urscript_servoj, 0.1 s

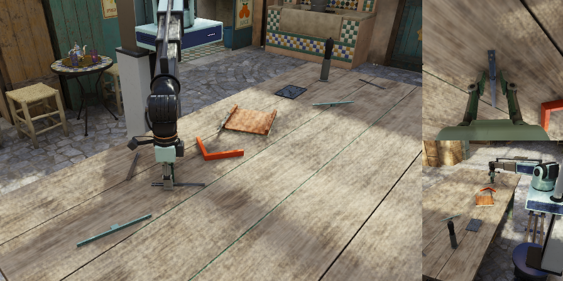R joints 44 79 193 193 0 -78 -85, 647 -575 15, 0 0 -100, -66 75 0, 30. Torso joints 680. Base. Camera 1289 -1081 610, -59 63 -50, 73 68 0
servoj([0.7652, 1.3717, 0.193, 0.193, -0.0059, -1.3698, -1.4887])
rq_move(174)
set_torso([0.680])
set_base([0.000, 0.000, 0.0000])

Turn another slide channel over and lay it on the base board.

servoj([0.7653, 1.3706, 0.193, 0.193, -0.0056, -1.3685, -1.4889])
rq_move(254)
set_base([0.000, 0.000, 0.0002])
